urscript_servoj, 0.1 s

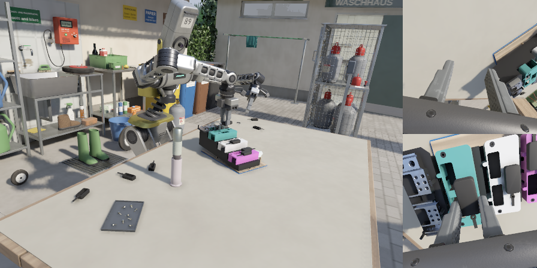R joints 115 30 -115 97 -67 72 -8, 454 -109 174, 0 8 -100, 92 -39 -3, 25. L joints 59 67 -52 99 -71 85 53, 430 261 160, -1 -55 -84, 40 -77 50, 45. Torso joints 346. Base. Camera 960 -1260 526, -46 83 -32, 86 50 7
servoj([2.0064, 0.5309, -2.0151, 1.6930, -1.1748, 1.2570, -0.1442]) # right
rq_move(197) # right
servoj([1.0382, 1.1629, -0.9085, 1.7322, -1.2329, 1.4830, 0.9266]) # left
rq_move(151) # left
set_torso([0.346])
set_base([0.000, 0.000, 0.0000])

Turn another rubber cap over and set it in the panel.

servoj([1.9969, 0.4821, -2.0481, 1.6853, -1.2101, 1.2708, -0.0916]) # right
rq_move(221) # right
servoj([1.0521, 1.1697, -0.9346, 1.6546, -1.3640, 1.5658, 0.6755]) # left
